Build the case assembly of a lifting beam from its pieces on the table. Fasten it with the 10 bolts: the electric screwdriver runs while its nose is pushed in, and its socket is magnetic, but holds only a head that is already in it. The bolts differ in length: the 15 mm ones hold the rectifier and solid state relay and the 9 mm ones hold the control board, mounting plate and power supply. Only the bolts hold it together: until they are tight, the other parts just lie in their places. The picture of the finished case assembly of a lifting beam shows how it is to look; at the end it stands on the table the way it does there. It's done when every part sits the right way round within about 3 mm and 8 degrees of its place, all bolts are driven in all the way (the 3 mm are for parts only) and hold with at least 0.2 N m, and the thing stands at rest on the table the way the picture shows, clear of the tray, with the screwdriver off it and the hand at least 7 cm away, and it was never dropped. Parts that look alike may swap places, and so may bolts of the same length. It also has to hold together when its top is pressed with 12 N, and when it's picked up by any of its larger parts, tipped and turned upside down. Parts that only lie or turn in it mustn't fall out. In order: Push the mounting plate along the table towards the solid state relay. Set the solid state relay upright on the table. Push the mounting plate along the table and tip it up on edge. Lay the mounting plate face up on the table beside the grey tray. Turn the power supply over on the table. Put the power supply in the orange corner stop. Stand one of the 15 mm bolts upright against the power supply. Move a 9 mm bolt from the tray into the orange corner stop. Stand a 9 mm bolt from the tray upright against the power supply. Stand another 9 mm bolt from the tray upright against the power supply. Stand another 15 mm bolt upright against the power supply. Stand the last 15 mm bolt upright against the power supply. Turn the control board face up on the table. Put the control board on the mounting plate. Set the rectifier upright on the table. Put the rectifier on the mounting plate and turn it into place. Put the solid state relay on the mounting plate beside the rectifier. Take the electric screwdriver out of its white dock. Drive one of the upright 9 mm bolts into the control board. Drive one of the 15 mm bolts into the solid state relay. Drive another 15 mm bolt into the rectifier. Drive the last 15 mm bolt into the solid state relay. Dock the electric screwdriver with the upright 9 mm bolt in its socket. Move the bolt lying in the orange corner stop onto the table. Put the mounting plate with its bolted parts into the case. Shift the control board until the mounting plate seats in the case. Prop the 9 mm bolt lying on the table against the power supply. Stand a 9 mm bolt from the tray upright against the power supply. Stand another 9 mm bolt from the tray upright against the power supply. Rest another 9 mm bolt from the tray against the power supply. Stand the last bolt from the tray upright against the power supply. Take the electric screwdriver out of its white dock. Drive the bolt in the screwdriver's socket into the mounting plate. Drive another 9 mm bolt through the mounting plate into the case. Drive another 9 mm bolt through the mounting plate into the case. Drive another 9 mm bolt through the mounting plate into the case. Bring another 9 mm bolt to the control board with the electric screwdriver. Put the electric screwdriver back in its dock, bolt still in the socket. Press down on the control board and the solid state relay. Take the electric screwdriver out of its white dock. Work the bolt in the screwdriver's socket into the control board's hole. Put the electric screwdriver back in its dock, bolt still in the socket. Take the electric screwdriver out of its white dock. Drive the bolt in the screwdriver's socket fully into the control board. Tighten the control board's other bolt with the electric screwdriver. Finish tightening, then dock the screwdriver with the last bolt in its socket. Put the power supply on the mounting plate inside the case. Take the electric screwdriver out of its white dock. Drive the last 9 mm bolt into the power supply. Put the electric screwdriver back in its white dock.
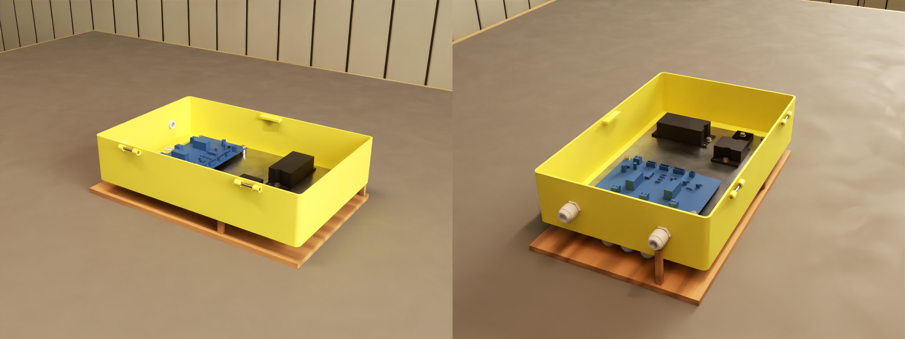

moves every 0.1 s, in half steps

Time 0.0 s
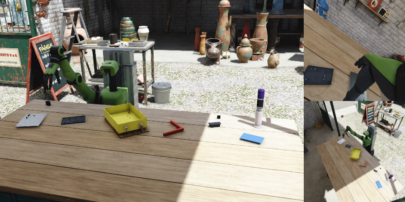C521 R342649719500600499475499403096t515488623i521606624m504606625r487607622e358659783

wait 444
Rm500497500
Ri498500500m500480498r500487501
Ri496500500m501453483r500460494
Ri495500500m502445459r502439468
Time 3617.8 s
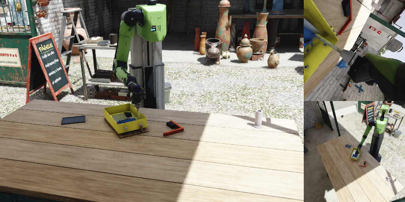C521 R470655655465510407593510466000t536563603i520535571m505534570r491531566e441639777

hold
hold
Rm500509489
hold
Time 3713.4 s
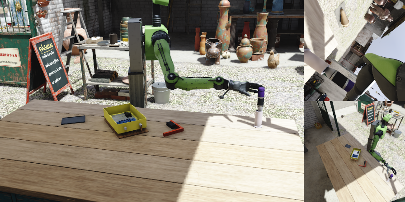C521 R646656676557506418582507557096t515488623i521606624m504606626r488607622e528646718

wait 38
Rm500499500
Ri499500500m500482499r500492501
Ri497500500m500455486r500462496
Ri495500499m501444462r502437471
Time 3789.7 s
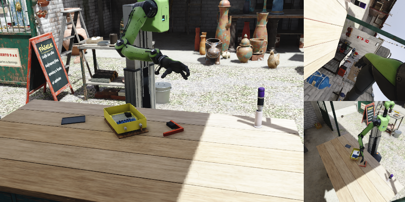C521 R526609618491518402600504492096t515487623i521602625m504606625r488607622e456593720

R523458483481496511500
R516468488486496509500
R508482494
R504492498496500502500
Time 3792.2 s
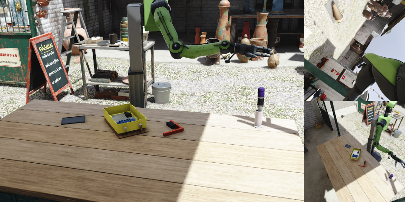C521 R654603685554507416583507555096t515487623i521602625m504606625r488607622e536600726

R446496433502506504500
R461496450502506504500
R478498473
R493498490
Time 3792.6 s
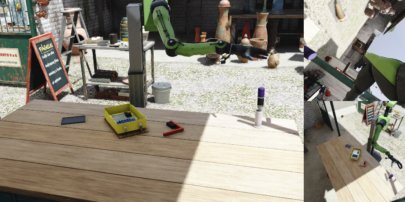C521 R645603674551509415585508552096t515487623i521602625m504606625r488607622e529594718

hold
hold
hold
hold
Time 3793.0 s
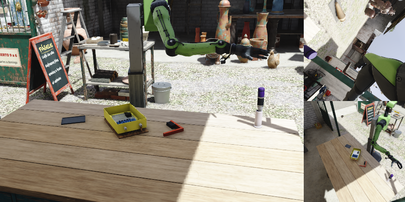C521 R645603673551509414585508552096t515487623i521602625m504606625r488607622e529593718

hold
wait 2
R504500503
R504498505
hold
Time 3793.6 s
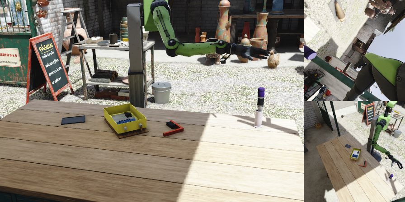C521 R645603674551509414585508552096t515487623i521602625m504606625r488607622e529594719

R501498502
hold
R500500500
hold
R500502500
R500510500
R500524500e500526500
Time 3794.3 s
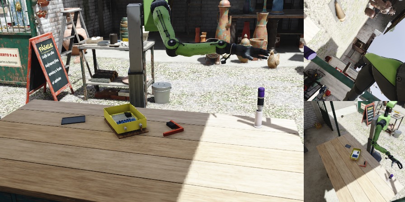C521 R645604674551509414585508552096t515487623i521602625m504606625r488607622e529594719

R501538502e500544500
R501552502e499560498
R500560500e498564496
R498566501e498572496
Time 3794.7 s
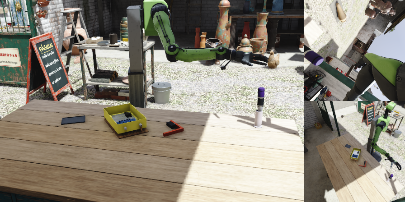C521 R646614674551509415585508552096t515487623i521602625m504606625r488607622e530604719

R498566501e497576495
R498562501e498578492
R500554500499502498500e498576490
R500544500e497568488
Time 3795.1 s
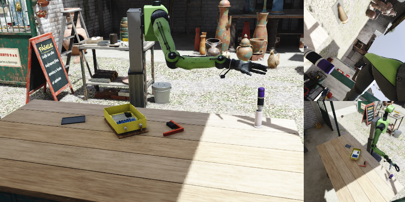C521 R646627674551510415585509552096t515487623i521602625m504606625r488607622e530615720

R498530501e496556486
R499514503e496538486
hold
hold
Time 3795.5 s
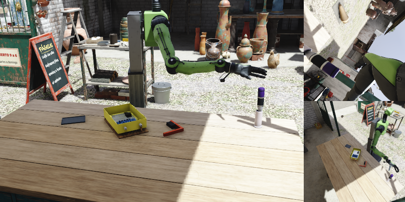C521 R645631674551509414585508551096t515487623i521602625m504606625r488607622e529622719

hold
hold
hold
hold
R500506500
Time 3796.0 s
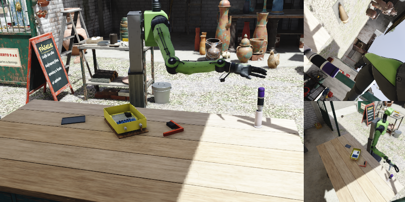C521 R645631674551509414585508551096t515487623i521602625m504606625r488607622e530622719

R500518500e499522498
R500534500e499540498
R500548500e498554496
R500556500e498558496
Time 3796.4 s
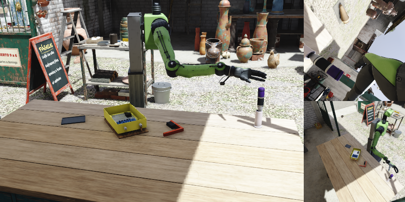C521 R646637674551509414585508551096t515487623i521602625m504606625r488607622e530628719

R498564501e499566498
R499566503e498574496
R498566501e497576495
R500560500e498576492
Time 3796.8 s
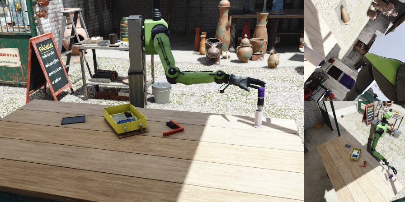C521 R645651674551510415585509552096t515487623i521602625m504606625r488607622e530639720

R500550500e498570490
R499536503e497560488
R498520501e496544486
hold
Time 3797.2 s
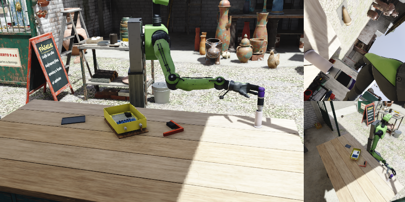C521 R646659674551509414585509552096t515487623i521602625m504606625r488607622e530649719

hold
hold
hold
hold
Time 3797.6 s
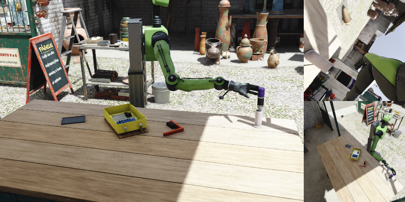C521 R645659674551509414585509551096t515487623i521602625m504606625r488607622e529649719

hold
R500500500500500500500
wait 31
R501500497
R510500484499504498500
R520500468499508498500
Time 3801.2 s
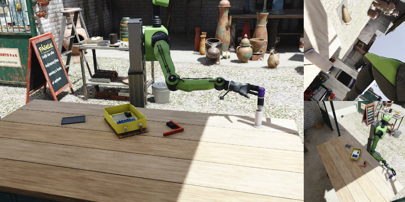C521 R646659673550509414586508551096t515487623i521602625m504606625r488607622e531650720

R530502455499512498500
R533504449499514498500
R531506448502514499500
R524508449502512499500
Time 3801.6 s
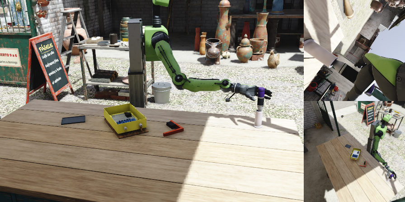C521 R652660663542508410590507543096t515487623i521602625m504606625r488607622e543649724

R518508454500510500500
R514508460500508500500
R510506471500508500500
R508504479
